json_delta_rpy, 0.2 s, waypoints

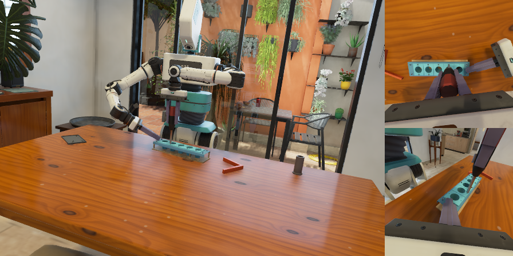R 358 -39 61, -37 79 -49, 91 42 0, 0. L 392 54 176, -1 1 -100, 2 -100 -1, 34. Base. Camera 1725 634 500, -92 -32 -23, -35 93 10

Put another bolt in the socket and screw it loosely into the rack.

{"right": {"position": {"x": -0.9, "y": -1.6, "z": -6.8}, "rotation": {"roll": -1.0, "pitch": -0.1, "yaw": -0.1}, "grip": 0.02}, "left": {"position": {"x": 0.1, "y": 0.0, "z": -4.6}, "rotation": {"roll": -0.2, "pitch": 0.2, "yaw": 0.0}, "grip": 0.00}, "base": {"forward": -0.1, "left": 0.0, "turn_left": 0.0}}
